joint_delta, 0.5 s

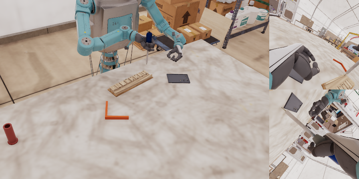R joints 74 29 -89 128 -21 -74 -5, 534 -23 266, 97 -23 -4, 23 97 -1, 0, tips 37 63 103, 19 34 73, 5 33 72. L joints 17 33 -12 101 89 -41 21, 522 148 127, 2 -95 -32, -100 -1 -3, 0, tips 18 -36 106, 18 -58 108, 6 -43 74. Torso joints 259. Base. Camera 1548 -922 1060, -61 47 -64, 57 82 6

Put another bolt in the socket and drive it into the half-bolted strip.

R452656477559423524559500t498502499i503512483m501511485 L627510393570001351819500t500500500i500500500m500499501 T499
